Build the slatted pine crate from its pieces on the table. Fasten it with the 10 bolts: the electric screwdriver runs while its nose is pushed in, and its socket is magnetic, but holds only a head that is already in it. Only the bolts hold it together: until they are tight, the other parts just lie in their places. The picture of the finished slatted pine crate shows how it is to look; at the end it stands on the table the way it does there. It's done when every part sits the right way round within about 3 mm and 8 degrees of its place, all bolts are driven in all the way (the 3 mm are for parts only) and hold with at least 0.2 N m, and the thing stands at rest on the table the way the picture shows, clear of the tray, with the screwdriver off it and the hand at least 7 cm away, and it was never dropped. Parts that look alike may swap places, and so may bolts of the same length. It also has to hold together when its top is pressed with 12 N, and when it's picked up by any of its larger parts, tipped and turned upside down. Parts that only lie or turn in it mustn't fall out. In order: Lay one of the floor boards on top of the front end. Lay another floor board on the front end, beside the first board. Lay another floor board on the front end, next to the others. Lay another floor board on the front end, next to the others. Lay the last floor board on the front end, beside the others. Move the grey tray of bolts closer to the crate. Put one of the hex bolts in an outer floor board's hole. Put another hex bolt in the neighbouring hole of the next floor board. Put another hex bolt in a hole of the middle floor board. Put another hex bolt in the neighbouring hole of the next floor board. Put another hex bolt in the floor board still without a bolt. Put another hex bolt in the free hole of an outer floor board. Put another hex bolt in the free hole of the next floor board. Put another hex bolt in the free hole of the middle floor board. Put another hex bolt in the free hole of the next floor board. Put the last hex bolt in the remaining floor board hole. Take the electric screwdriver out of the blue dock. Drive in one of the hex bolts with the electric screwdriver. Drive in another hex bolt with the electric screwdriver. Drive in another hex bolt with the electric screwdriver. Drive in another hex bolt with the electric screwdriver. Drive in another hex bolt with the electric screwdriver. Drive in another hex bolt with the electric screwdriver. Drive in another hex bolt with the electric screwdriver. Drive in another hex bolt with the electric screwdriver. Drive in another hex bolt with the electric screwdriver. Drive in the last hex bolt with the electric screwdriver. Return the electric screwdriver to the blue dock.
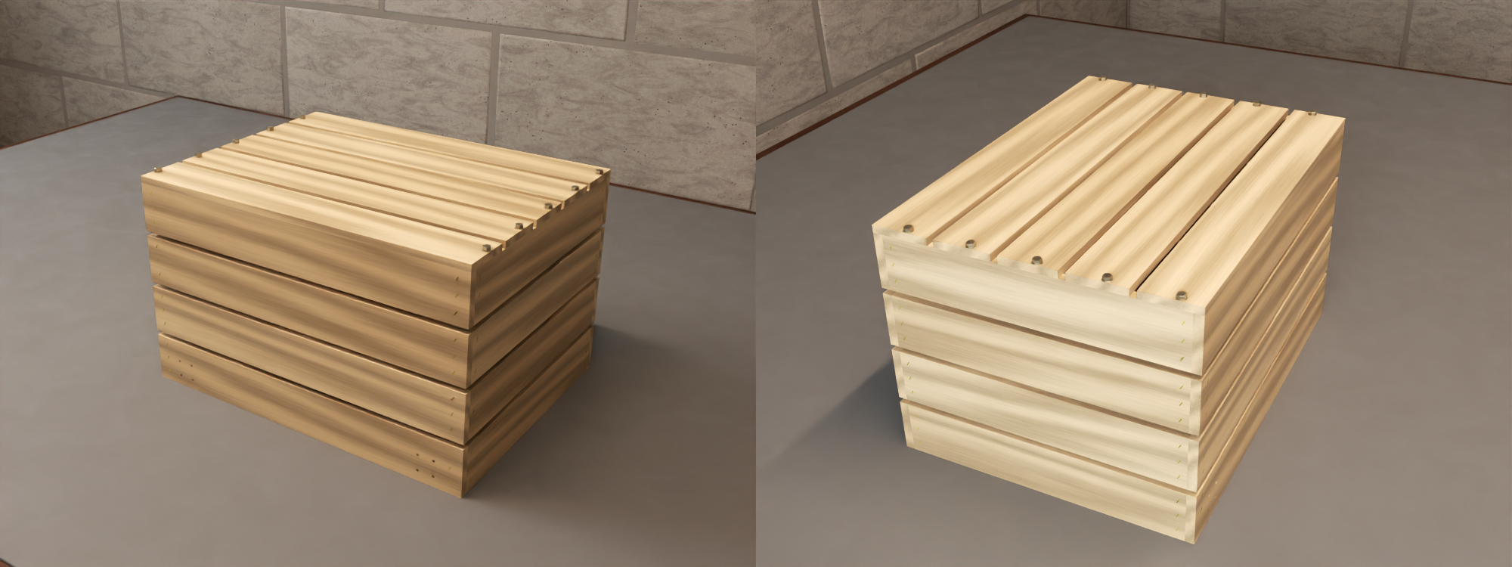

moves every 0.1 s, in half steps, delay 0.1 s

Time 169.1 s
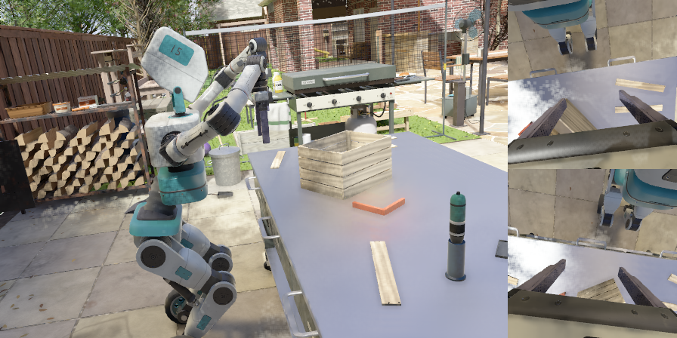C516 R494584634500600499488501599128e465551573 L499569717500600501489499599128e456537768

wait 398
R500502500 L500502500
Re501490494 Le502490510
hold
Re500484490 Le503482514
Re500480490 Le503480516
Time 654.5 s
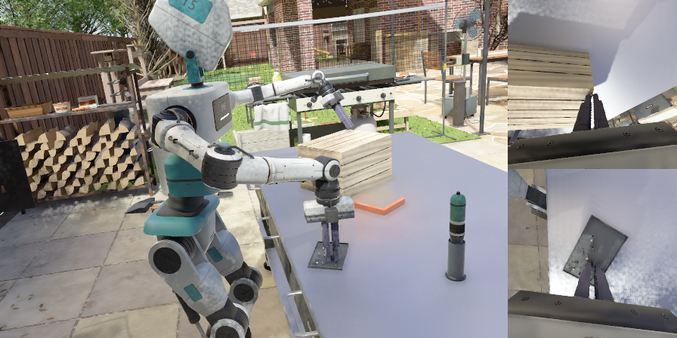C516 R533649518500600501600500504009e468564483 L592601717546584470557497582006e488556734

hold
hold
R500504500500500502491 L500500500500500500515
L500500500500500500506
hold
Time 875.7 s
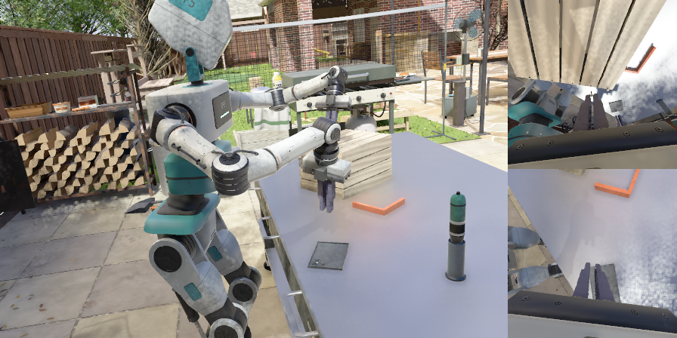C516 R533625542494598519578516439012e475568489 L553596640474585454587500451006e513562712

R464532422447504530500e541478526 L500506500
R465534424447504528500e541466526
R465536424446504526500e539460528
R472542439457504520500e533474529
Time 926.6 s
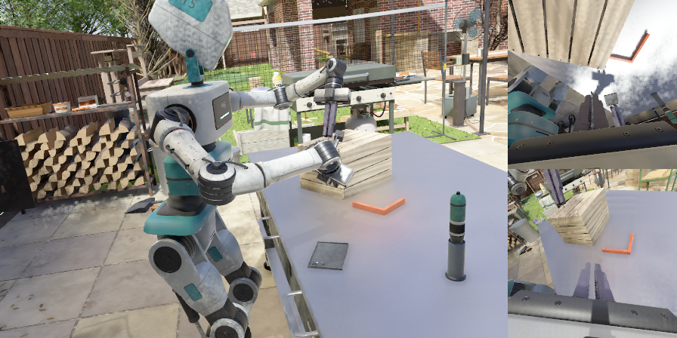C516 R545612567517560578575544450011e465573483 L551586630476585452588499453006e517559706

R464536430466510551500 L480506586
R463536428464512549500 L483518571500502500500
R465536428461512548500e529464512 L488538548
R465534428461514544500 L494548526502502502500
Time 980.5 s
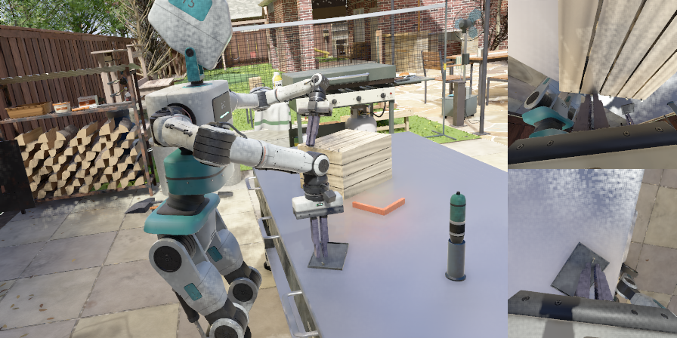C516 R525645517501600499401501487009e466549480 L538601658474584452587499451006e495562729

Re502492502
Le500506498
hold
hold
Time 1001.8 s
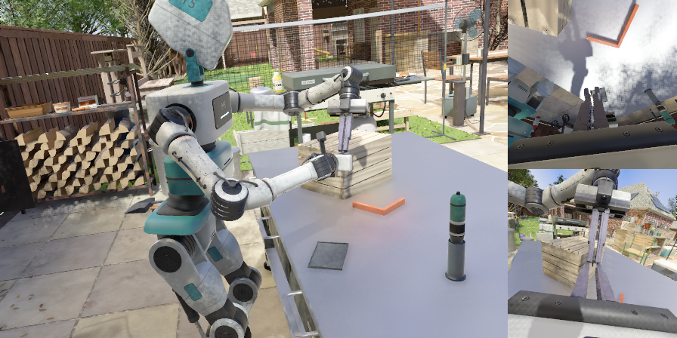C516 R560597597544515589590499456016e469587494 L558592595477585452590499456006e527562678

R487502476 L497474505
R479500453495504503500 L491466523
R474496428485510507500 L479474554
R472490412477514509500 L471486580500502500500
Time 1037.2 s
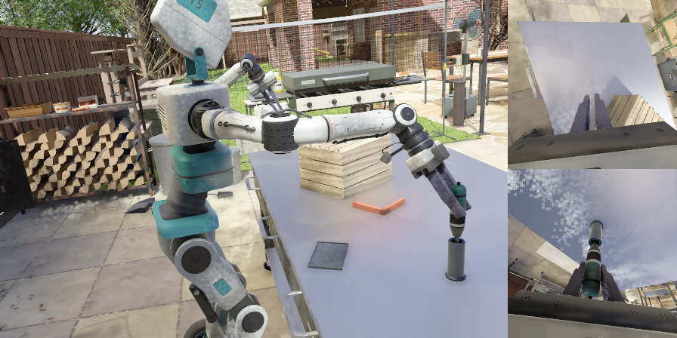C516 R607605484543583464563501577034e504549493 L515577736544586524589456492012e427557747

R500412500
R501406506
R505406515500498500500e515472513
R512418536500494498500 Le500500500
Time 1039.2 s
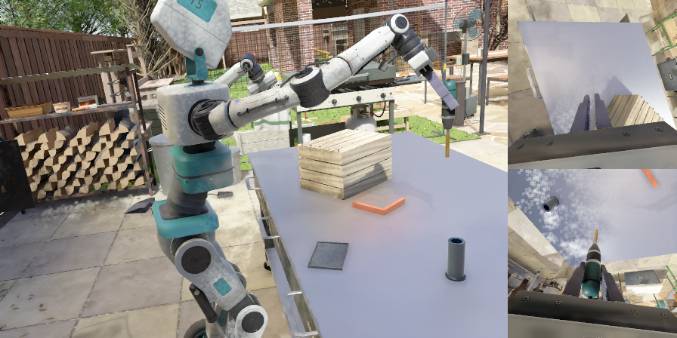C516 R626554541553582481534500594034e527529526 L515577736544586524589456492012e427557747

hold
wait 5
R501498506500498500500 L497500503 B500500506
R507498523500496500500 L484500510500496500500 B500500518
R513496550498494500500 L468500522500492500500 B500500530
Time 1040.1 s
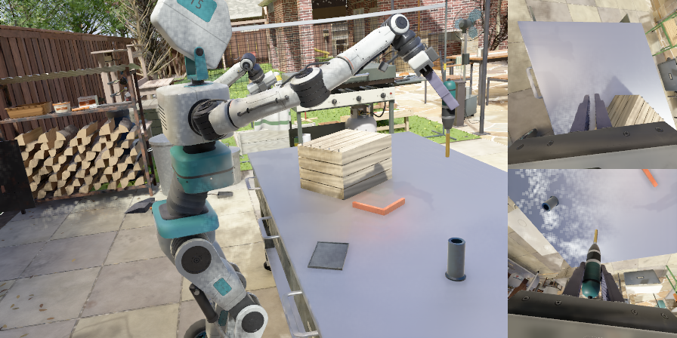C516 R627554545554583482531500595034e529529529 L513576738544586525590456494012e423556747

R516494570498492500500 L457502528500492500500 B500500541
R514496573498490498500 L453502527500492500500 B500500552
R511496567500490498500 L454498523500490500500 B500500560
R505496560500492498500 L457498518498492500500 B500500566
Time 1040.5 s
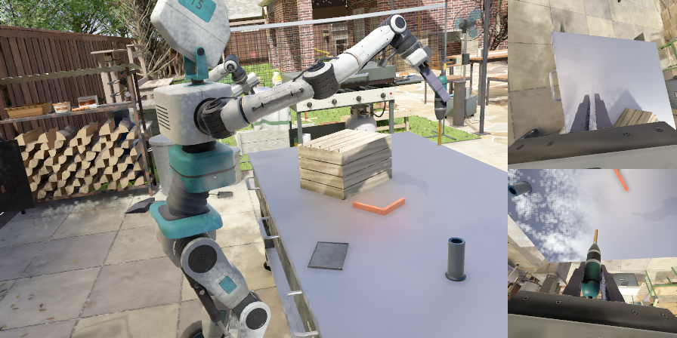C516 R636554588556583493511501599034e541527558 L484577753538586534589456512012e390553743

R501496551500494500500 L464500512498494500500 B500500571
R499498539500494500500 L471500507500494500500 B500500574
R496496528 L480500502 B500500575
R497496513502498498500 L490500500500498500500 B500500573
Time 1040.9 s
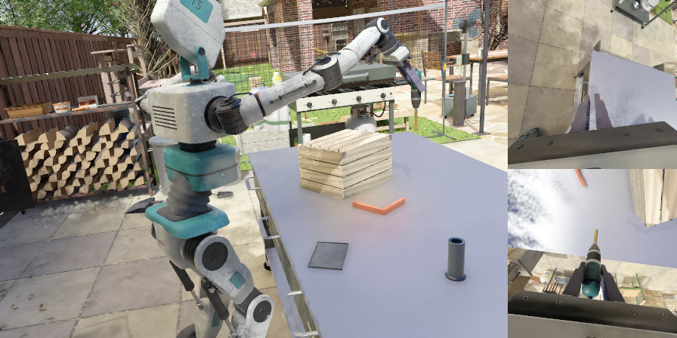C516 R634554644555583508484501599034e548526592 L444577763528586542582456536012e354550727

R500496500 L498500500 B500500569
R505498485500502500500 L510500500500502500500 B500500564
R508498472500504500500 L520498500500504500500 B500500556
R512498462500506500500 L529500502500506500500 B500500547
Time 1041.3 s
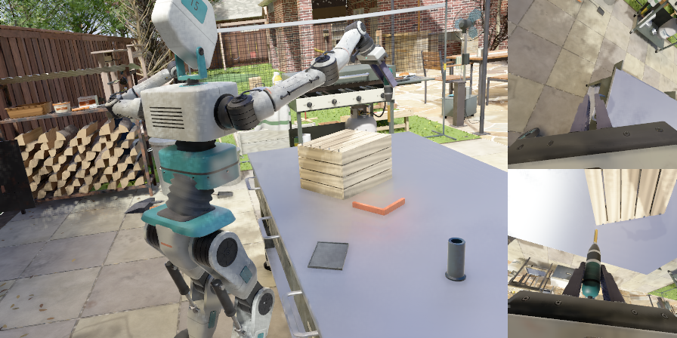C516 R624554682554582518467501594034e550526611 L415577763520586547574456550012e337550715

R519498449502506500500 L538500504500506500500 B500500536
R524498441502508500500 L546500504500508502500e540514534 B500500525
R528498432500510500500 L552498505500510502500 B500500512
R527500430500510502500 L553498507500510500500
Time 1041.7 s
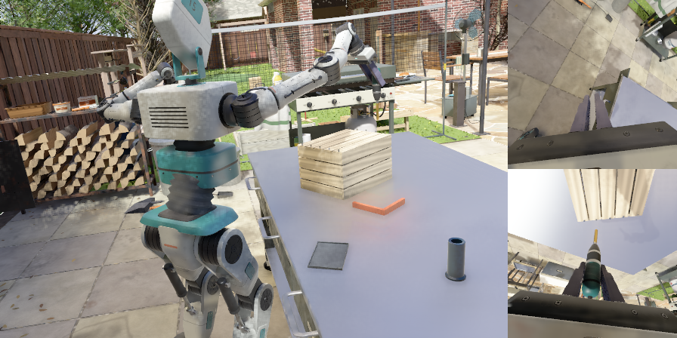C516 R618554695553582522461501592034e553527616 L405577762517586547571456555012e332554710

R525500439500508502500 L548500504500508500500
R516496460500506500500 L531500503
R504496483 L515500501500502500500
R499496494
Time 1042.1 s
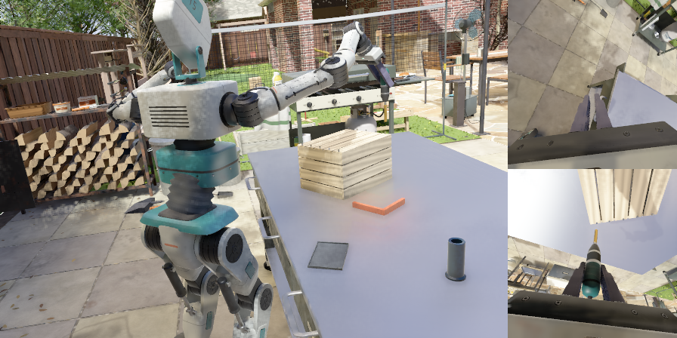C516 R624554682554582519466500594034e557528607 L415577763519587547574456551012e340557716

hold
R500498498 L500500500
R500498498
hold
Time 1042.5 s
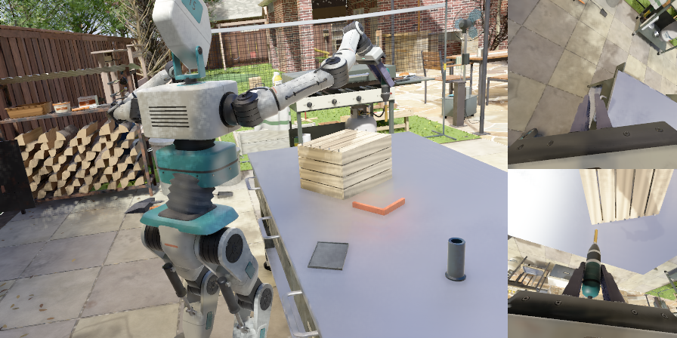C516 R624554682554582519466501594034e557528607 L415576763519587546574456551012e340557716

L500500500
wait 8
R498502500
R498514502
R497524505
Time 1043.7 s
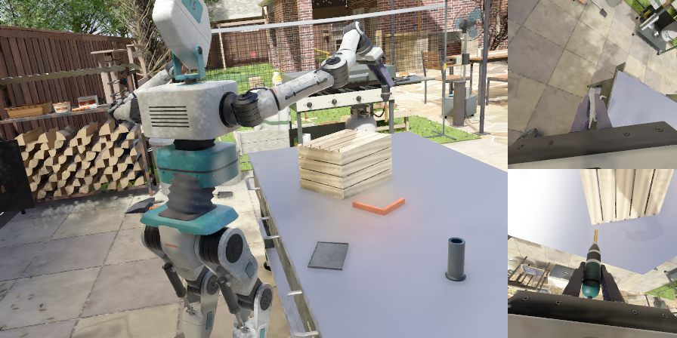C516 R624554682554582519466501594034e557529607 L415577763519587546574456551012e340557716

R497526507
R497520507
R497510503
hold
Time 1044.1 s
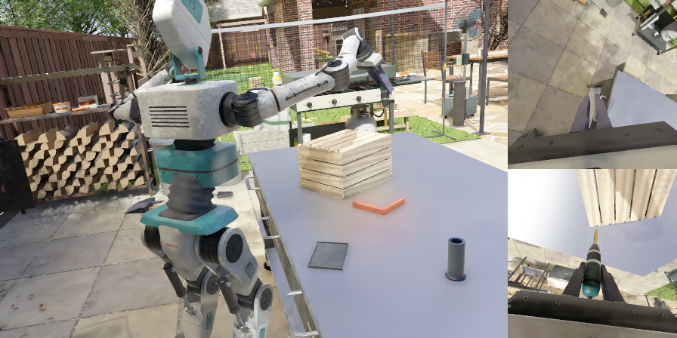C516 R623560683554582519466501594034e558531606 L415577763519587546574456551012e340557716

hold
hold
R500496500
hold
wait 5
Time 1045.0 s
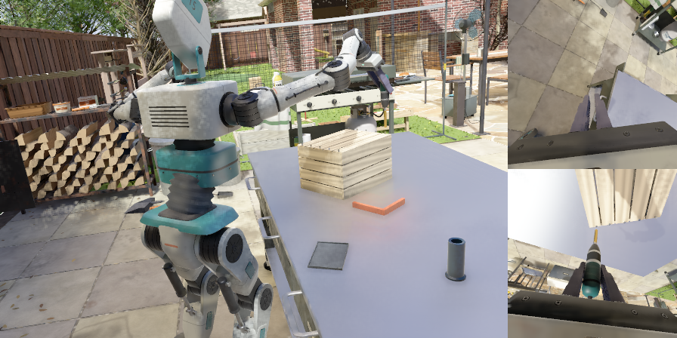C516 R623560684554582519466501594034e558531606 L415577763519587546574456551012e340557716

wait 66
R498502498
R495508495
R495512495
R498512498
R498512500
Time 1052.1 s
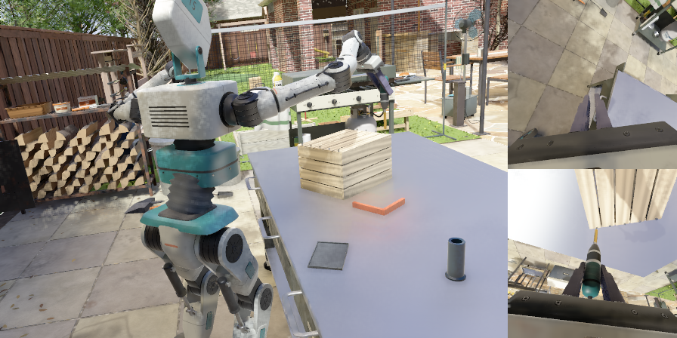C516 R623562683554582519466501594034e559532604 L415577763519587546574456551012e340557716

R498510500
R500510500
R500510498
R498512498
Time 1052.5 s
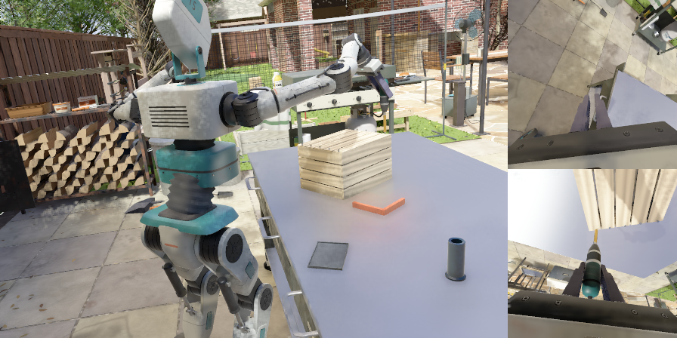C516 R623565683554582519466501594034e559534604 L415577763519587546574456551012e340557716

R500514498
R500512500
hold
R500512502
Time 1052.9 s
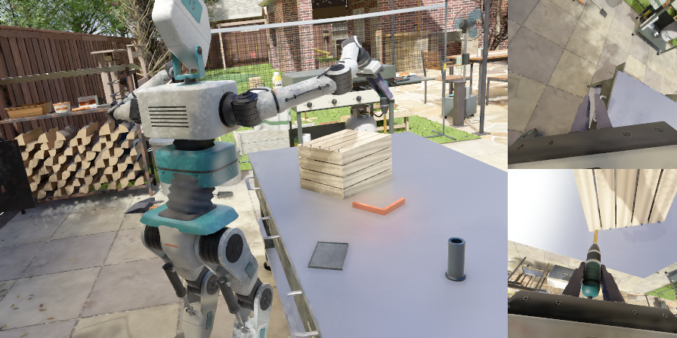C516 R622566683554582519466501594034e560535603 L415576763519587546574456551012e340557716

R500514502 L500500500
hold
R500514500
hold
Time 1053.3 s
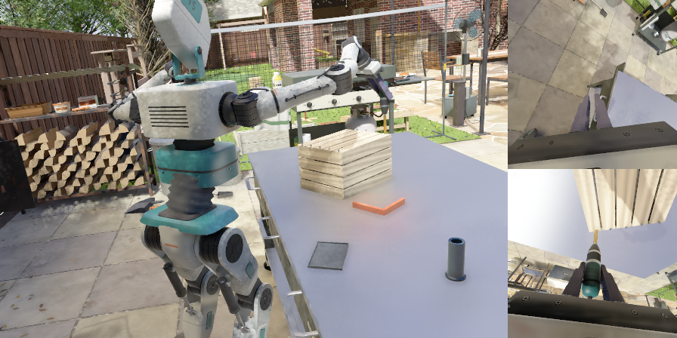C516 R622567683555582519466501594034e560535603 L415576763519586546574456551012e340557716

R500514500
hold
R502516502
hold
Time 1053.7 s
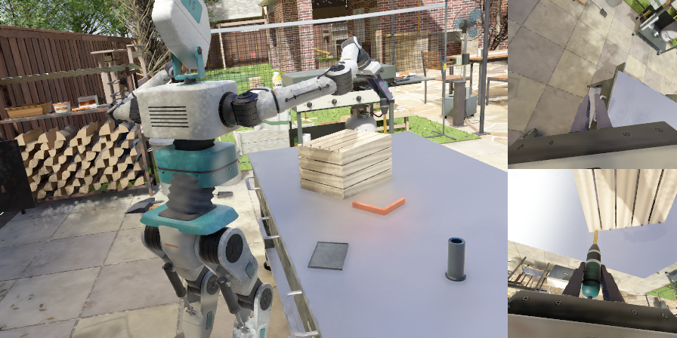C516 R622567683555581519466501594034e560535603 L415576763519586546574456551012e340557716

hold
hold
R502516500
hold
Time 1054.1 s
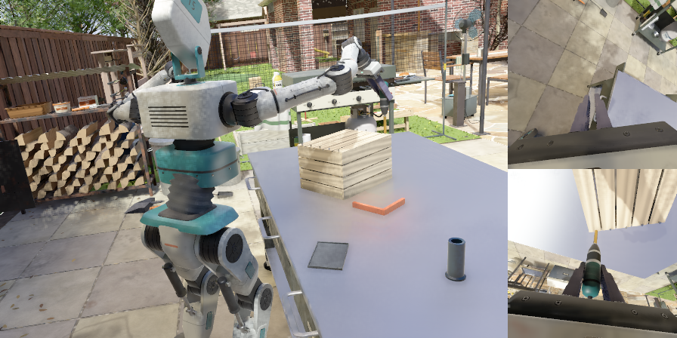C516 R622567683555582519466501594034e560535603 L414576763519586546574456551012e340557716

hold
hold
hold
hold
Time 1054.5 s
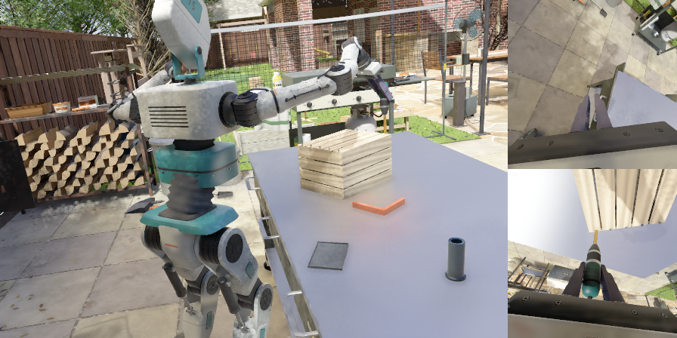C516 R622567683554582519466501594034e560535603 L414576763519586546574456551012e340557716

R502516500
hold
hold
R502516502
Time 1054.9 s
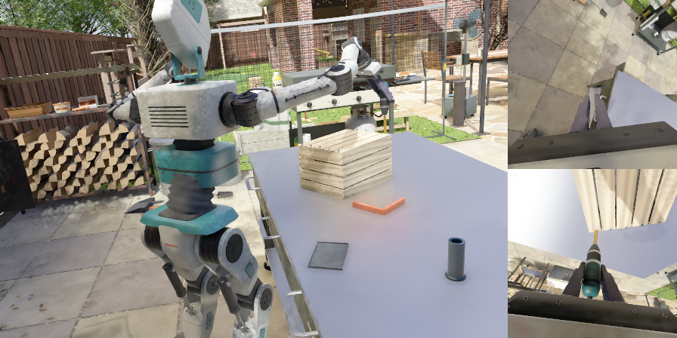C516 R622567683555582519466500594034e560535603 L414576763519586546574456551012e340557716

hold
hold
R500516500
hold
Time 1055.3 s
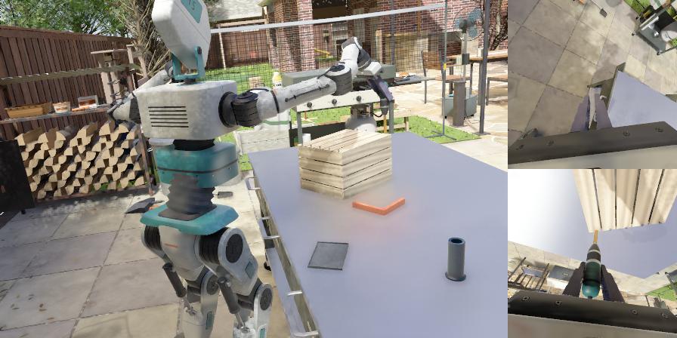C516 R622568683554582519466501594034e560535603 L414576763519586546574456551012e340557716

hold
R502516500
hold
hold
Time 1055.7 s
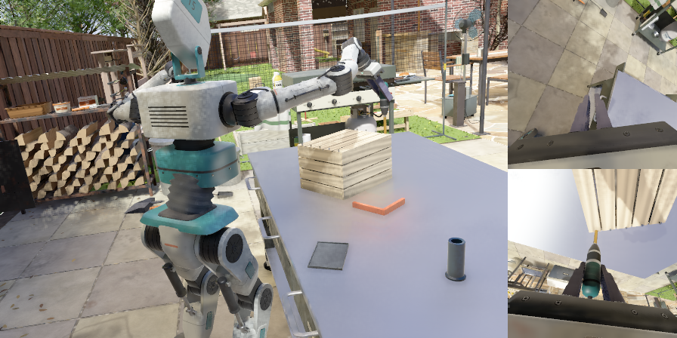C516 R622568683555582519466501594034e560535603 L415576763519586546574456551012e340557716

hold
R502516502
hold
hold
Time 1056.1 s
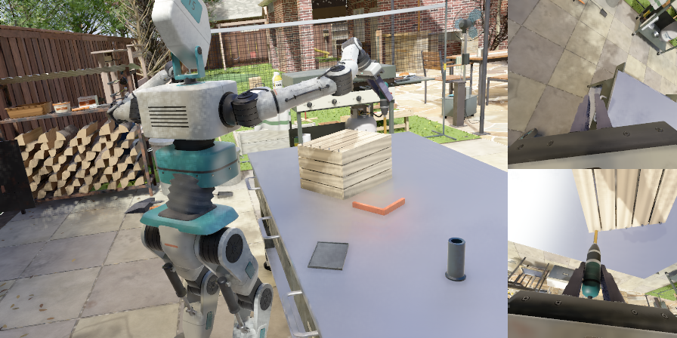C516 R622568683554582519466501594034e560535603 L414576763519586546574456551012e340557716

R500516500
hold
R502516500
hold
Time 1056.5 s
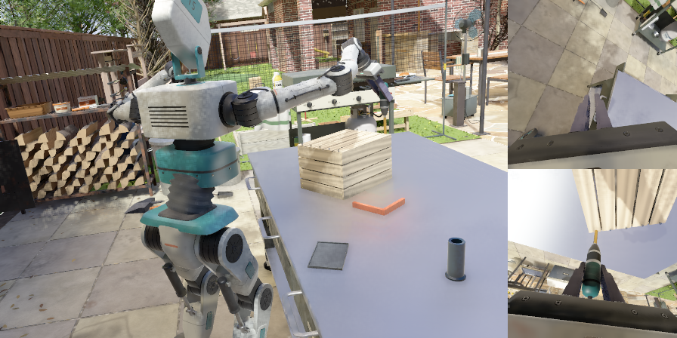C516 R622568683555581519466501594034e560535602 L415576763519586546574456551012e340557716

R502518500
hold
hold
hold
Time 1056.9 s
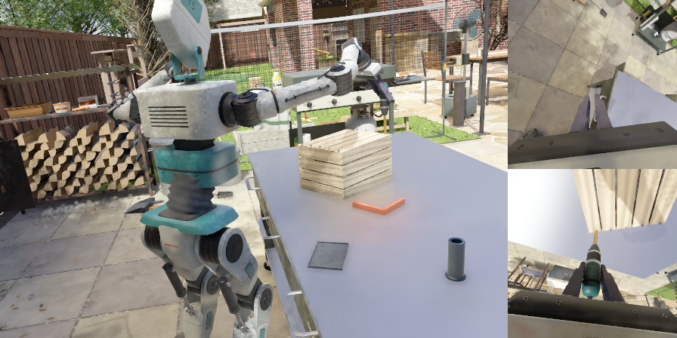C516 R622568683555581519466500594034e560535602 L414576763519586546574456551012e340557716

hold
hold
hold
Re502522508
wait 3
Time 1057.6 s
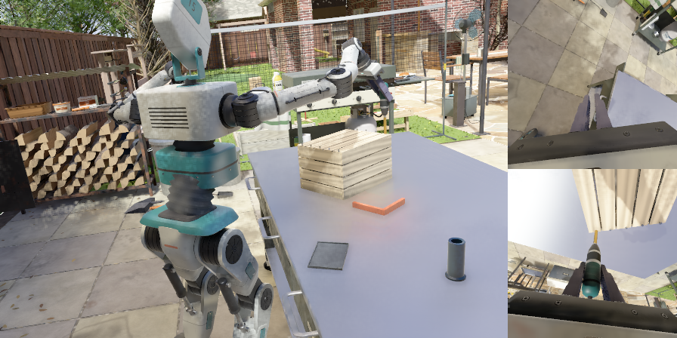C516 R622568683555582519466501594034e560538603 L414577763519587546574456551012e341557717

hold
hold
hold
hold
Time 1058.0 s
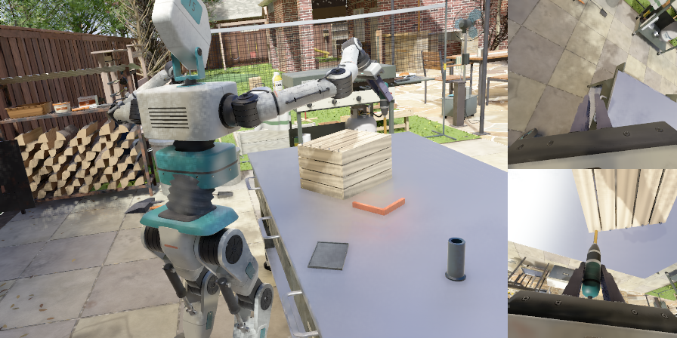C516 R622568683555582519466500594034e560538603 L414576763519586546574456551012e341557717

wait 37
R502512500
R502502500
R500492500
R500486500
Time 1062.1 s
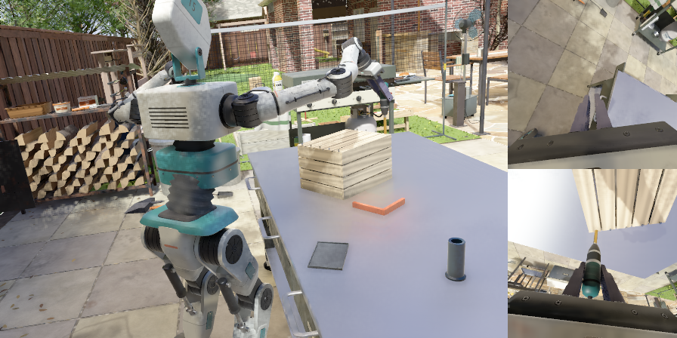C516 R622567683554582519466500594034e560537603 L415576763519587546574456551012e341557717

R497476505498498502500
R489464513500494500500
R479472527500488500500
R472488541500480500500
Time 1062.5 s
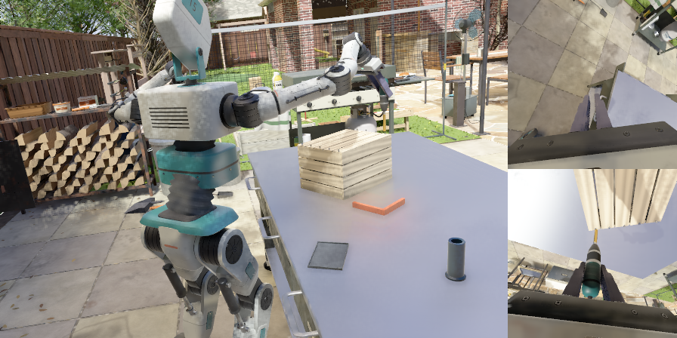C516 R621562685553582520463501593034e558534607 L415576763519587546574456551012e341557717

R475496543500480500500
R479498533500484500500
R486498520500490502500
hold
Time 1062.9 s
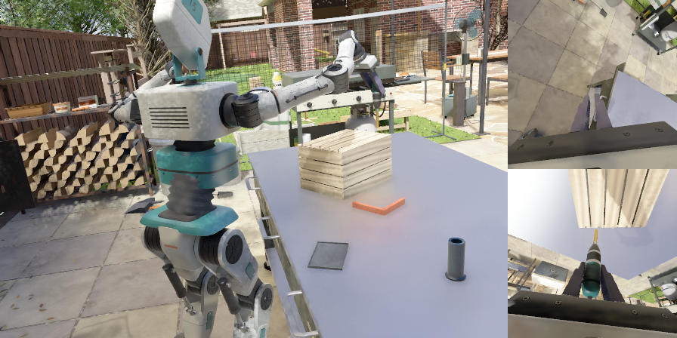C516 R616562693549583527451501587034e558534609 L415576763519587546574456551012e341557717

hold
hold
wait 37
R495502497500500498500
R493508495
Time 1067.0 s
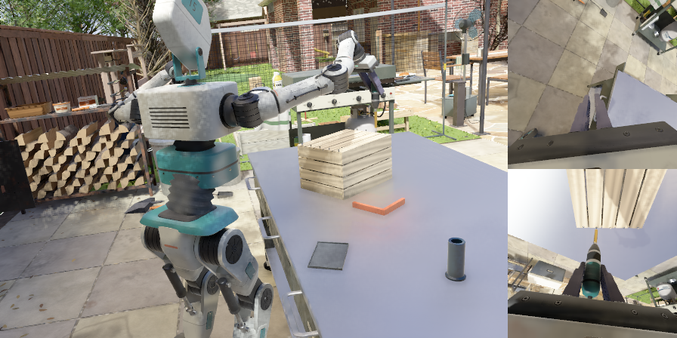C516 R616562693548583527451500587034e558534609 L415577763519587546574456551012e341557717

R495512497500500498500
R498512498
R498512498
R498512500
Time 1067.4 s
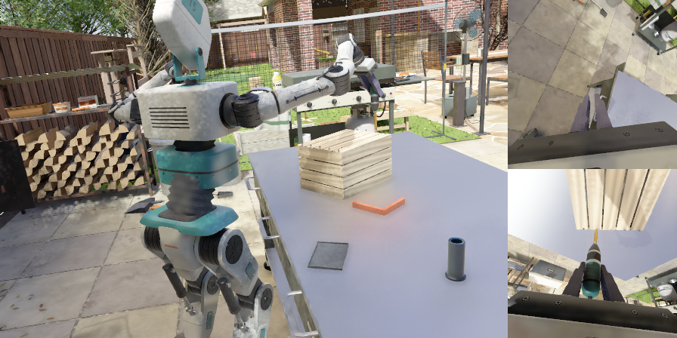C516 R615565693550582527451501587034e559536607 L415577763519587546574456551012e341557717

R500512500
R500516498
hold
R502514498
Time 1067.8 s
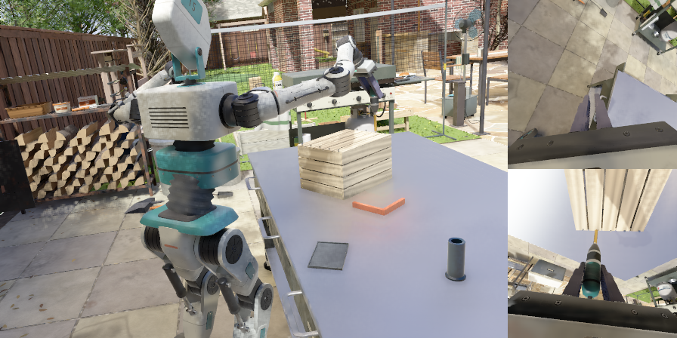C516 R615566693550582528450501587034e559537607 L415576763519587546574456551012e341557717

R502514500
hold
R500514500
R502516498
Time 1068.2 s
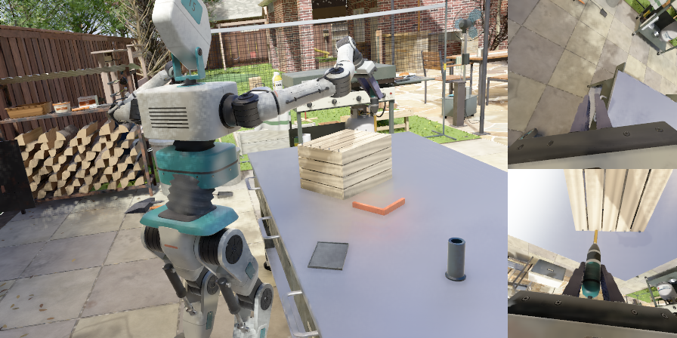C516 R615566693550582528450501587034e559537606 L415576763519587546574456551012e341557717

R502516498
hold
R502516500
R502518500
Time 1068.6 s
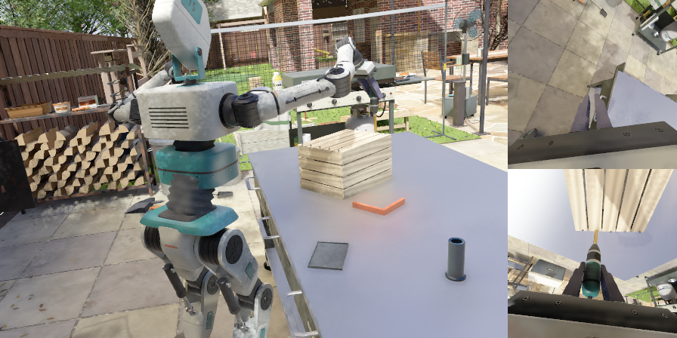C516 R615567693550582528450501587034e559537606 L415576763519586546574456551012e341557717

hold
R502518500
hold
R502518500
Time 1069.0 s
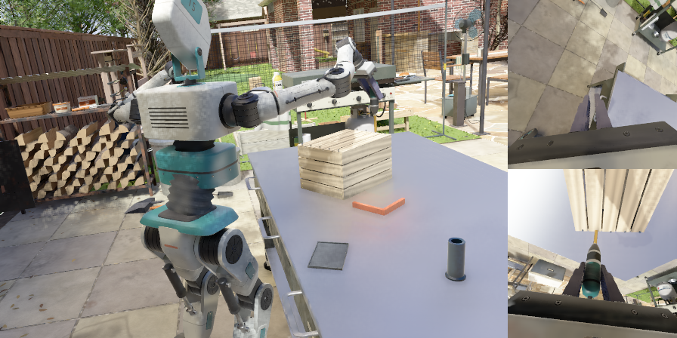C516 R615567693550582528450501587034e559537606 L414576763519586546574456551012e341557717

hold
R502520500
hold
hold
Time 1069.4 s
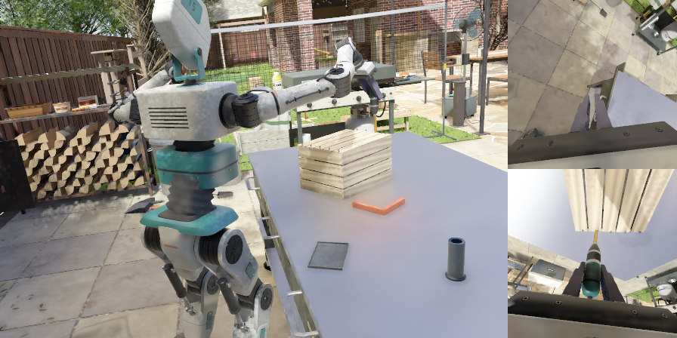C516 R615567693550582528450501587034e559537606 L414576763519586546574456551012e341557717

hold
hold
hold
hold
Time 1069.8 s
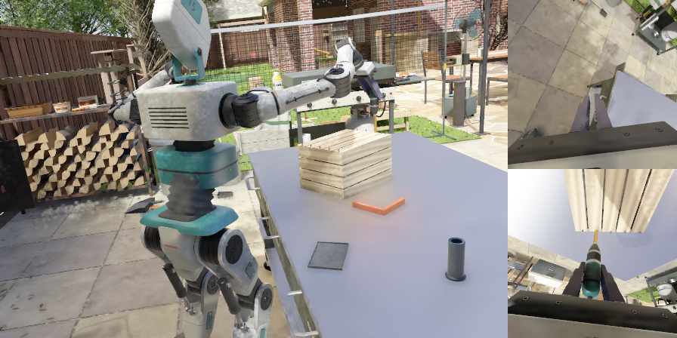C516 R615567693550582528450501587034e559538606 L414576763519586546574456551012e341557717

hold
hold
hold
hold
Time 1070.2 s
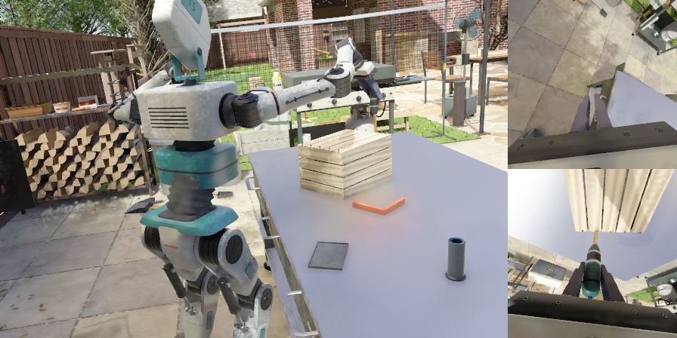C516 R615568693550582528450501587034e559538606 L414576763519586546574456551012e341557717

R502518500
hold
hold
R502518500
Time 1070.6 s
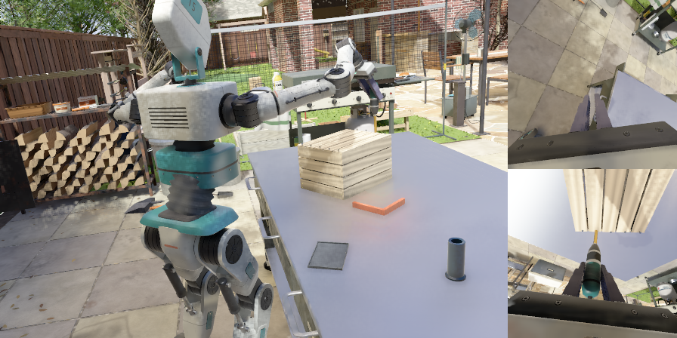C516 R615568693550582528450501587034e559538606 L415576763519586546574456551012e341557717

hold
hold
R502518500
hold
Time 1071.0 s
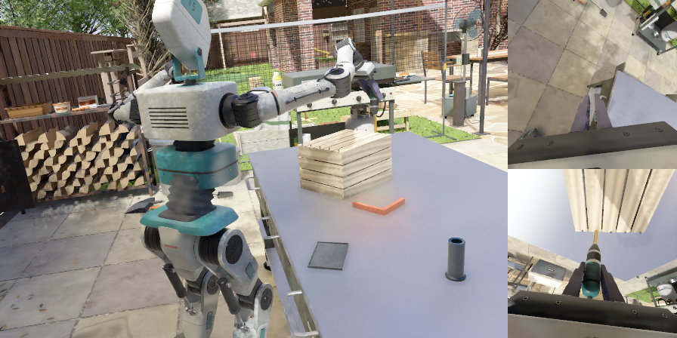C516 R615568693550582528450501587034e559538606 L415576763519586546574456551012e341557717

hold
R502518500
hold
hold
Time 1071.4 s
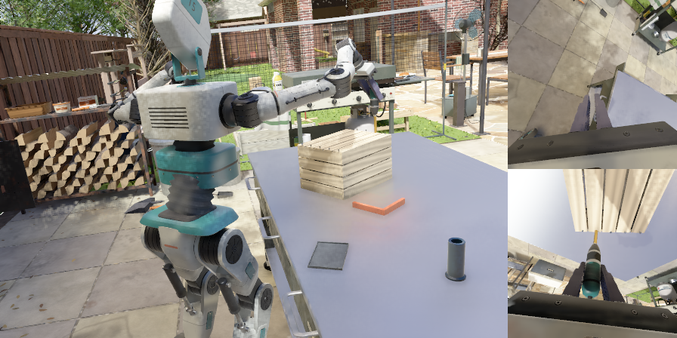C516 R615568693550582528450501587034e559538606 L415576763519586546574456551012e341557717

R502518500
hold
hold
hold
